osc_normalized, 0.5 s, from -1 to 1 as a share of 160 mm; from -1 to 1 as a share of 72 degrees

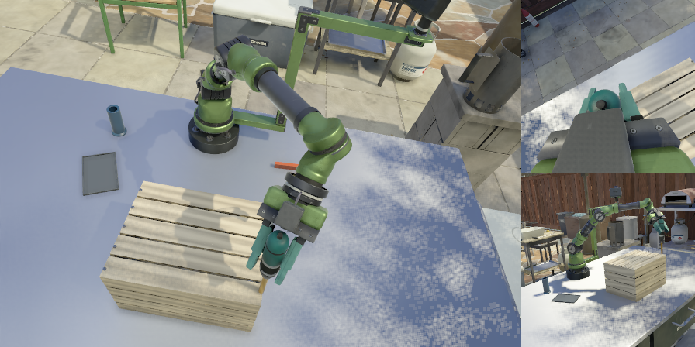R 592 211 337, 67 -24 -70, -34 -94 0, 39. Camera 820 168 840, -64 1 -77, -13 98 12

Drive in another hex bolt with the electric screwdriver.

[-0.002, -0.006, -0.006, 0.000, 0.000, 0.000, 0.38]
